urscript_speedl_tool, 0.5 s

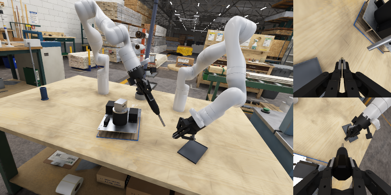R 37 266 653, 54 83 -16, 30 -36 -88, 34. L 201 438 594, -58 80 17, -40 -46 79, 2. Camera 501, 4 39 92, 99 -10 0

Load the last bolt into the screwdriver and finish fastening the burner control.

speedl(in_tool([0.000, 0.000, 0.000, 0.00, 0.00, 0.00]), a=5) # right
rq_move(183) # right
speedl(in_tool([0.001, 0.017, 0.009, -0.08, 0.09, 0.71]), a=5) # left
rq_move(255) # left
